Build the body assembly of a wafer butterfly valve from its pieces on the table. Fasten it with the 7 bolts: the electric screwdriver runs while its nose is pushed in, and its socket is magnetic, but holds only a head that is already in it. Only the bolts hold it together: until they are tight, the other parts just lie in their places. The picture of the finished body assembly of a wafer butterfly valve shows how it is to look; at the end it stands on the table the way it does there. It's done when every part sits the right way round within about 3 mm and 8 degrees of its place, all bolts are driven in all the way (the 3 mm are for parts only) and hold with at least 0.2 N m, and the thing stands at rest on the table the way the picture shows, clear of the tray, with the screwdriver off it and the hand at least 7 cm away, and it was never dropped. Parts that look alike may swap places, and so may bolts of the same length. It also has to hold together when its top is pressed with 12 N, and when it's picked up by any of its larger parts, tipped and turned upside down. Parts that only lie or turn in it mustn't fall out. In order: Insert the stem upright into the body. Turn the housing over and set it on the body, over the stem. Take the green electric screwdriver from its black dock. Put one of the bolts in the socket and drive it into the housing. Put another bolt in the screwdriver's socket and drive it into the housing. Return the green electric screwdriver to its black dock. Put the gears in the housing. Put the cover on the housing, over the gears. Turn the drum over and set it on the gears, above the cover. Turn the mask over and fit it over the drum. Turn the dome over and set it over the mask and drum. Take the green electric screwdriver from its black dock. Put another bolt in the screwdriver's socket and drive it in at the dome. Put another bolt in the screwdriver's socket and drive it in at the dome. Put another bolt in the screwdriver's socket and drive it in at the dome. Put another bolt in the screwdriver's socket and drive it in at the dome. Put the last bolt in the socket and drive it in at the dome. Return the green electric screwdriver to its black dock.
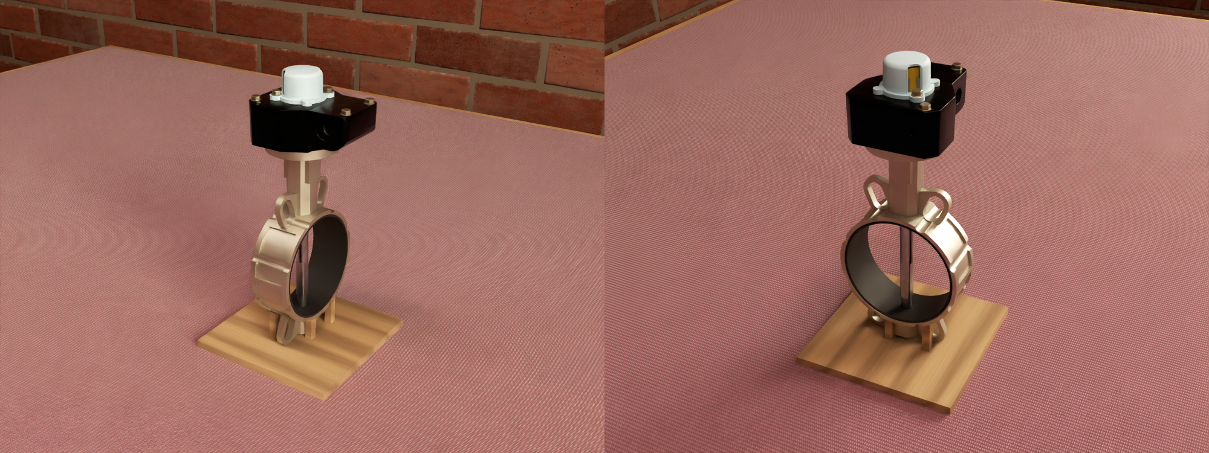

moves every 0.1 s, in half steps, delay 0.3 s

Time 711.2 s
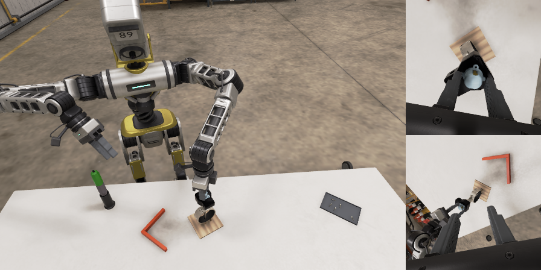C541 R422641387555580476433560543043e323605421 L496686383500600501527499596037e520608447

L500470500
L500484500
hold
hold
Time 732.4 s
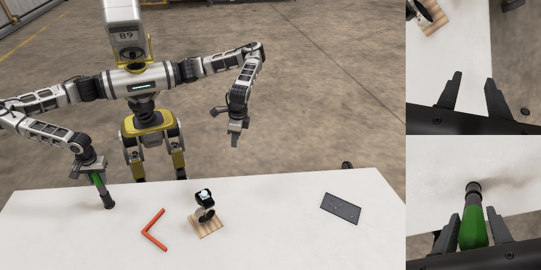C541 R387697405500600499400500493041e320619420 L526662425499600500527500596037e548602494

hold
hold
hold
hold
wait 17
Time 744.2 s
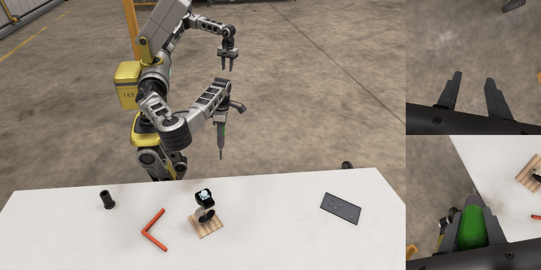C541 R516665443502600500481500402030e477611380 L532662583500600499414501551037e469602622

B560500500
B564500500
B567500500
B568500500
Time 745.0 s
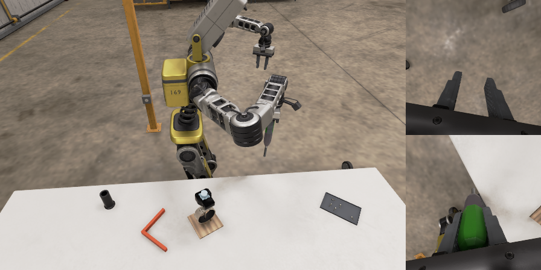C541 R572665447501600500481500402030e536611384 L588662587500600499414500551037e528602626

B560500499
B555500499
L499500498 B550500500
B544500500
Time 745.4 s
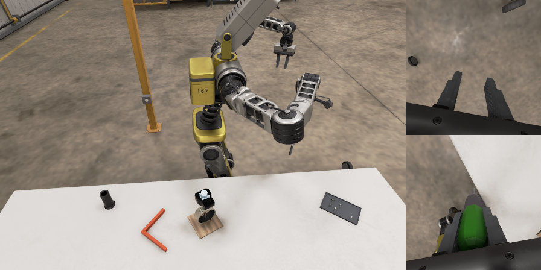C541 R598665448501600500481500402030e558611386 L614662588500600499414500551037e550602627

B537500500
B528500500
R497496500 B520500500
B512500500
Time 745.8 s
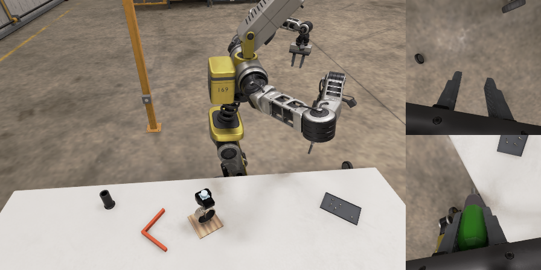C541 R619666450501600500481500402030e580611387 L635663589500600499414500551037e572602629

hold
R496496498500502500500 L499498498 B500500496
R492496493 L502498493500502500500 B499500489
R492498489500504500500 L512500486500504500500 B500500482
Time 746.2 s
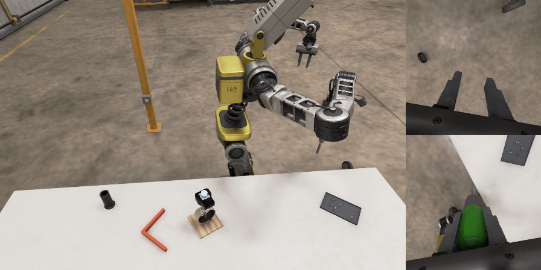C541 R627665450501600500481500402030e590611388 L643663590500600499414500551037e582602629

R491500484500506500500 L517502480500506500500 B501500475
R488498484500506500500 L516500478500506500500 B501500469
R486498485500506500500 L513498478500506500500 B500500463
R486498485500506500500 L512498479500506500500 B500500457
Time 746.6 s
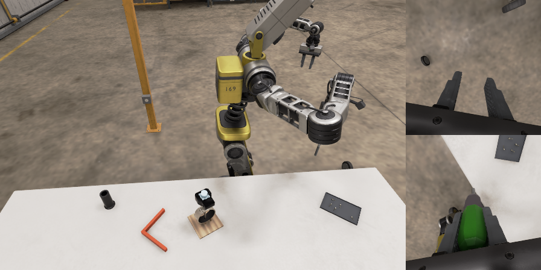C541 R622665445501600500474500403030e584612386 L647662584500600499417500556037e587601627

R486498485500506500500 L512500479500506500500 B500500451
R486498488500504500500 L512502479 B500500446
R484498489500504500500 L507500480500504500500 B500500441
R486498491500504500500 L506498481500506500500 B500500436
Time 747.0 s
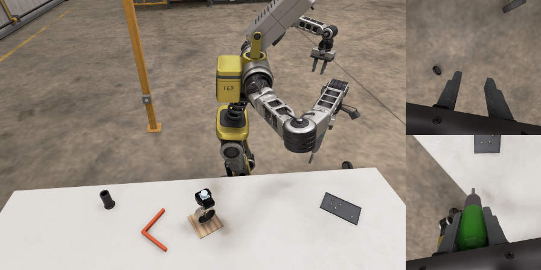C541 R611665433501600499459500409030e566614380 L658662566499600499428500569037e604600617

R487498492500504500500 L506500481 B500500432
R487498492498504501500 L504500482499504498500 B500500429
R488498494498504501500 L504500485499504498500 B500500425
R489496496500504500500 L502500486500504500500 B500500422
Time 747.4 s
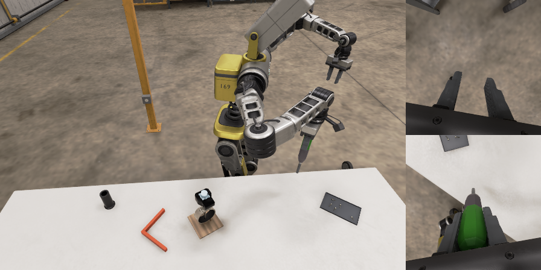C541 R592665420501600499440500420030e537617378 L668662538499600500445500583037e625599601

R490498497 L500500487 B500500420
R492498499500502500500 L500500490500502500500 B500500419
R493498500 L500500493 B500500417
R494498499500502500500 L498500494499502498500 B500500417
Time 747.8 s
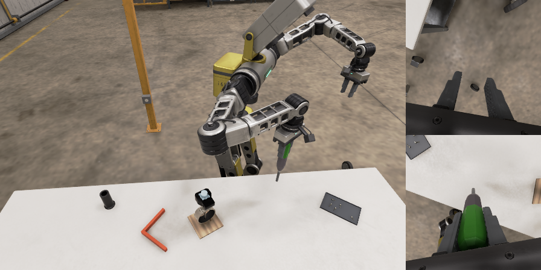C541 R567665410501600499421500439030e505618383 L671662505499600500468500595037e645599576

B500500417
B500500417
B500500418
B500500420
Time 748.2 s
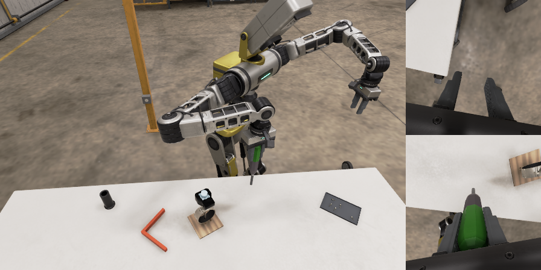C541 R540665407500600499408500462030e473620398 L666662471500600500494500600037e659598546

R503498500 L501500504 B500500422
R507496500500498500500 L503500508500498500500 B500500424
R509496498 L507500510 B500500428
R510498497500498500500 L509500508500498500500 B500500432
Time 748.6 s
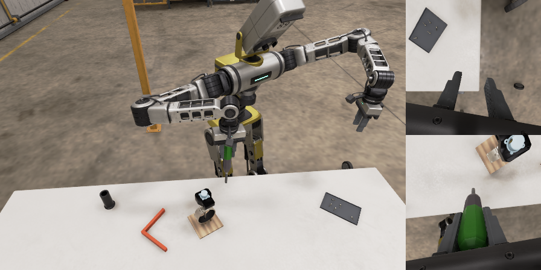C541 R515665410500600499401500486030e447620419 L652662442500600500519500598037e665598516

R510498497500498500500 L508500511500496500500 B500500435
R511498494500496500500 L510498513500496500500e504496515 B500500440
R511498494500496500500 L512498513500496500500 B500500445
R512498493500496500500 L515500514500496500500 B500500450
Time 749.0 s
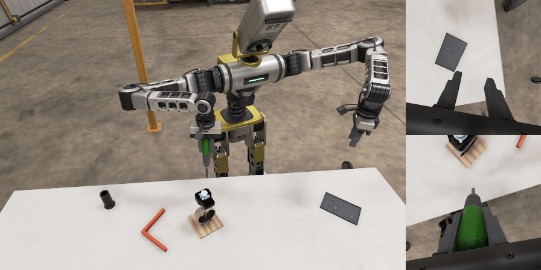C541 R494665419500600499400500508030e428618446 L635663419500600500540500591037e663599485

R514498492500496500500 L515502514500496500500 B500500456
R516498491500494500500 L518500514498494501500 B500500462
R517496490500494500500 L519500516500494500500 B500500468
R516496488500494500500 L519500516500494500500 B500500475
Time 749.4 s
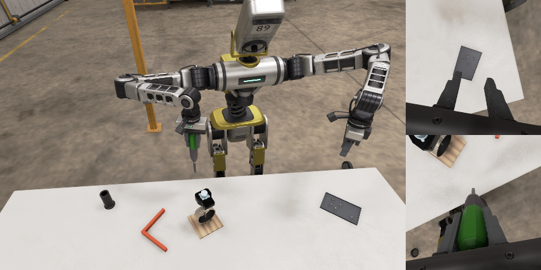C541 R483665426500600499402500521030e421616461 L623662408500600500552500586037e660599470

R516498488500494500500 L521500515500494500500 B500500481
R518498487500494500500 L522500516500494500500 B500500488
R518498487500494500500 L522500516500494500500 B500500494
R516498488500494500500 L522500516
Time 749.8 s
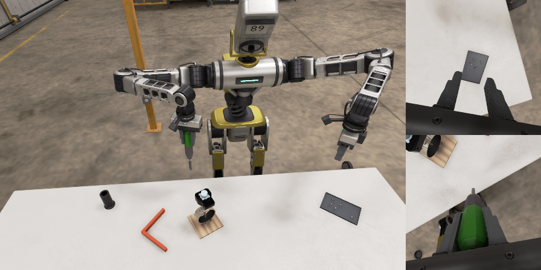C541 R480665428500600499403500524030e419615466 L619662405499600500554500584037e659600465

R513496490 L518500514500496500500
R511496494498498501500 L512500509
Re505490496 L505500504
Le498492501
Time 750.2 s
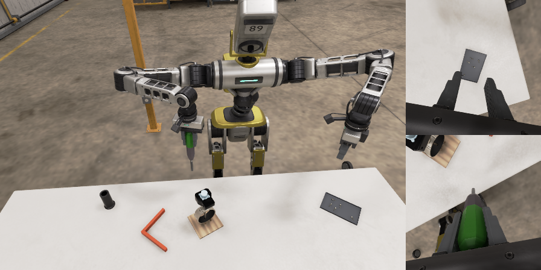C541 R483665426500600499402500521030e421612463 L622662408499600500552500585037e662602468

hold
hold
hold
hold
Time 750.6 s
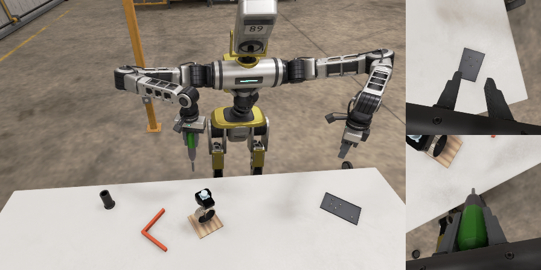C541 R483665426499600499402500521030e421610463 L623662408499600500552500585037e663602469

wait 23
R503496500 L501502502500500500503
R516482495500494500500 L507522500500496500500e507520500
R536466488500484500500 L514546499500492500495
R556450481500478500500 L522570499500490500500
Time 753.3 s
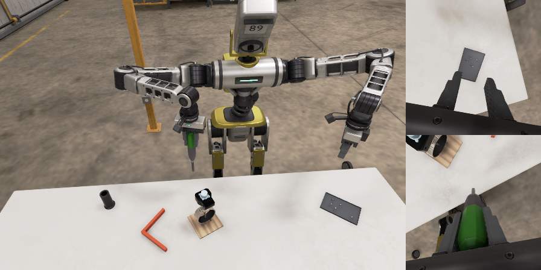C541 R483665426499600499402500521030e421610463 L623662408499600500552500585037e662601468

R566440478500474500500 L524584499500488500500
R572434476500472500500 L526592498500488500500e510546500
R574434475500470500500 L529594499500486500496
R574432475499468498500e565452457 L529596499500484500500
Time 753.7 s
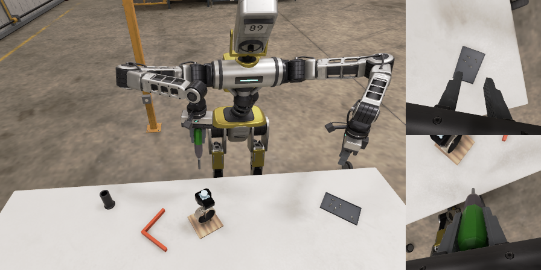C541 R494655422499600499400499505030e429602453 L627676408500600500546500589034e664608468

R573432474499470498500 L526594498498486501500
R565444477499474498500 L527594500498486501500e501538492
R556460481500478500500 L529594499500486500497
R539480486500484500500 L526592501499486498507e496544491
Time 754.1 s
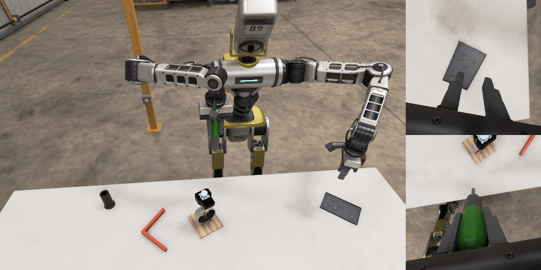C541 R509643418500600499401499485030e440594445 L632695407499600501536500593030e665615467

R523498491500490500500e523504491 L521586502499488498500
R509510496 L517570500498490501500e494534489
R503514498499498498500e499502496 L513556498498494501500
R500512500 L507544500500496500500e493522490
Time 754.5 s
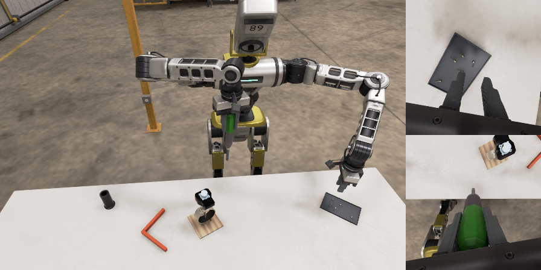C541 R519636414499600499405499470030e452589439 L638716407500600501526500596027e665624464

L502526499
L501516502
hold
hold
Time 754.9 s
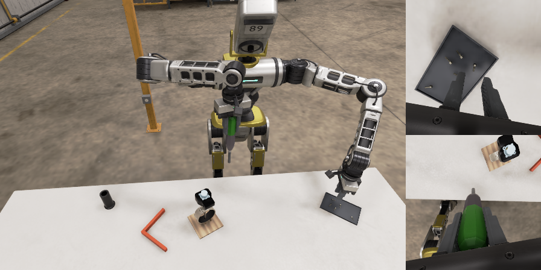C541 R520639413500600499405500469030e452590438 L640727407499600500522500598027e663629461

hold
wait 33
L500504500500502500492
L502514499500506500500
L500522497500510500493
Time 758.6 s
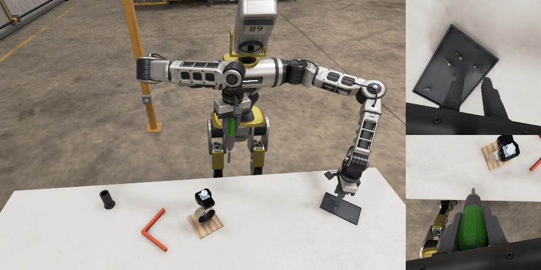C541 R520639413500600499405500469030e452590438 L641728407499600500522500598027e662631461

L499524498500510500500
L500522500500510500500
L500520500
L500516500500504500500
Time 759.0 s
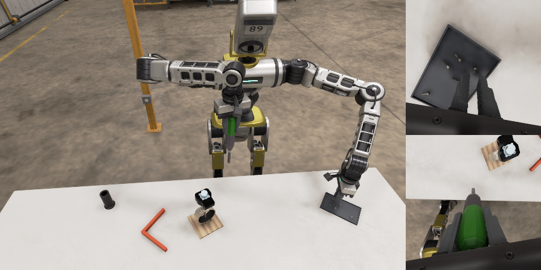C541 R520639413500600499405500469030e452590438 L641733406499600500528500596014e661633459

L500512500
L500508500500500500503
hold
L501502502500500500483
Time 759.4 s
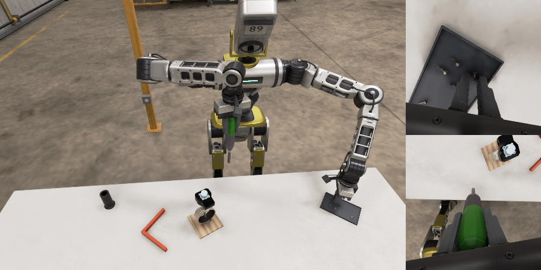C541 R520639413500600499405500469030e452590438 L641736406499600500531500595014e660634459

hold
hold
hold
hold
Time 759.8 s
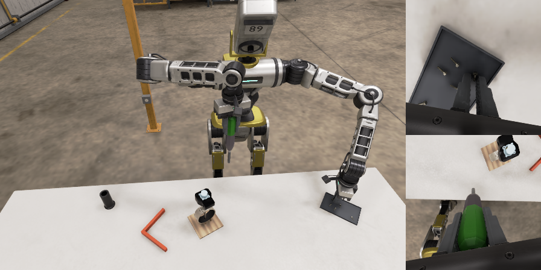C541 R520639413500600499405500469030e452590438 L641736407499600500531500595002e660635458

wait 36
L500494500
L500482500
L493468500500500503500
L483460500500498507500
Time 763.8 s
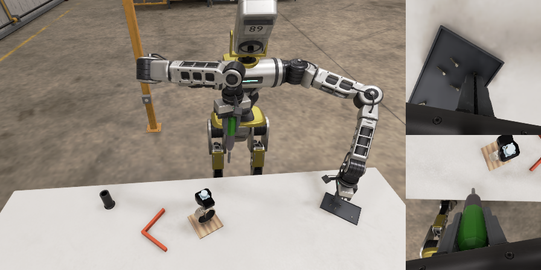C541 R520639413500600499405500469030e452590438 L641736407499600500531500595002e660635458

L464460502502498513500
L442460503503498520500
L424464504503496528500
L410468507505494534500
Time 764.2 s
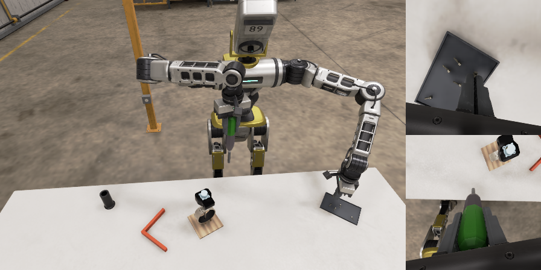C541 R520639413500600499405500469030e452590438 L637728407494600501531501595002e662631461

L402470505506496538500e495502494
L398468503507496540500
L398464503506496538500
L399464505506496538500
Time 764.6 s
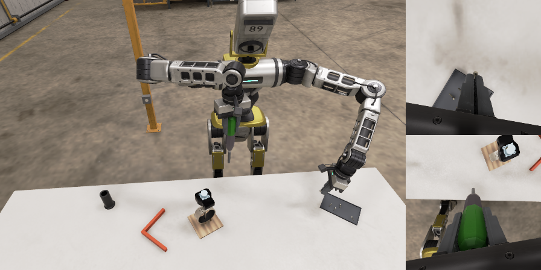C541 R520639413500600499405500469030e452590438 L621721408474597503527504596002e663631462

L398464503507496540500
L398466506509496538500
L399464505507496537500e485520484
L401464504507496537500
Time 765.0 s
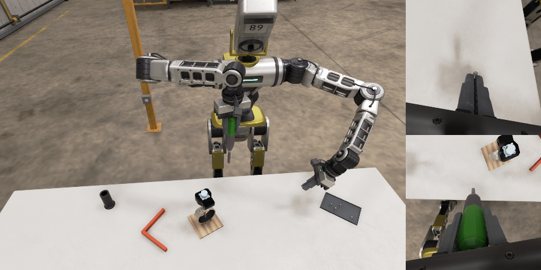C541 R520639413500600499405500469030e452590438 L598713408447585506522507597002e661633460

L404462504509496538500
L402462505509496538500
L402460505509496538500
L404460504509498538500e471538481
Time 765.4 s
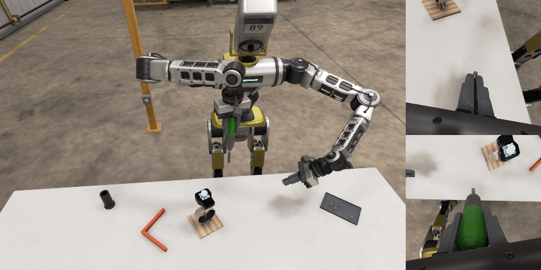C541 R520639413500600499405500469030e452590438 L576706409425566509518507598002e658638456

L405460503509498538500
L406462505509498538500
L408464506509498536500
L411464504508498534500
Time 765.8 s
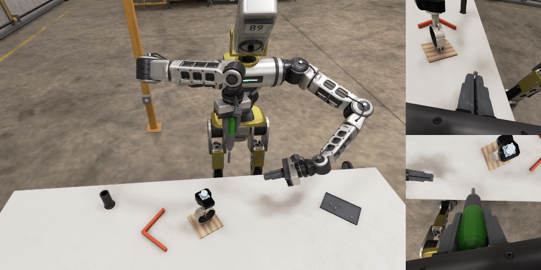C541 R520639413500600499405500469030e452590438 L552696410408538511514504599002e650649452

L418468504507498530500
L430474502505498524500
L442482503505498516500
L455492503502500509500
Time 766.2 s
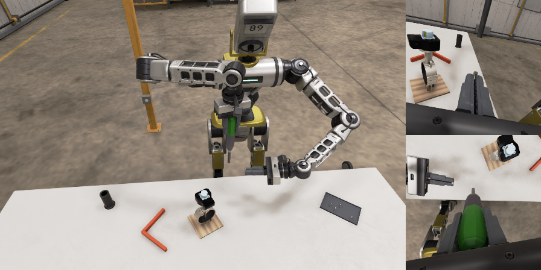C541 R520639413500600499405500469030e452590438 L532688411402512512512501599002e640661449

L466498505501500504500e479506488
L477500502
L485500504
L494500502
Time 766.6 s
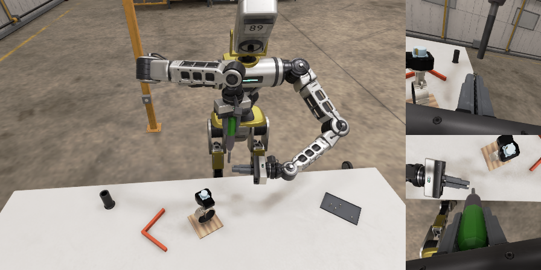C541 R520639413500600499405500469030e452590438 L523685412401504512512500599002e634665448

hold
hold
hold
hold
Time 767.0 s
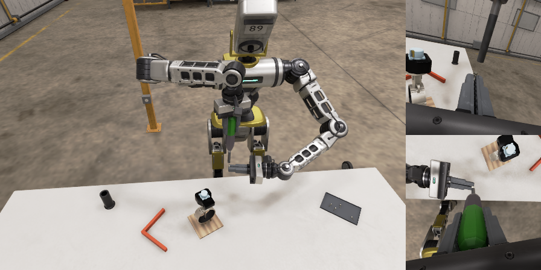C541 R520639413500600499405500469030e452590438 L520685412401504512512500599002e632665446

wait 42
R500502500
R502506499
R503510498
R503512498
R503512498 L500498500
R502510499
